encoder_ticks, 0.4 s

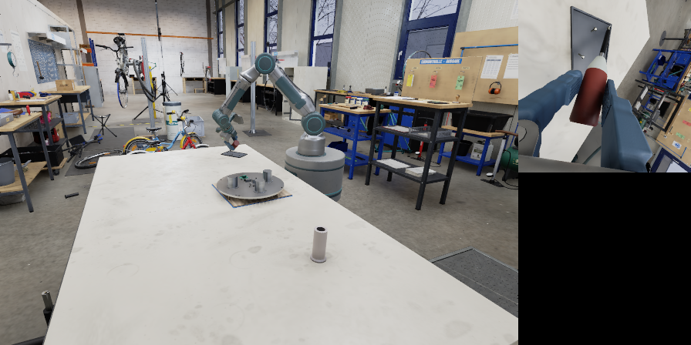R joints 25 36 110 -44 64 -114, 371 -331 92, -51 -45 -73, -68 -32 67, 37. Torso joints 87. Base. Camera 941 1381 530, -37 -87 -33, -92 39 1
2335,2452,3296,1547,2771,754,37,87,0,0,2048

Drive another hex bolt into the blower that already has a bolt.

2343,2461,3289,1541,2766,753,27,87,0,0,2048
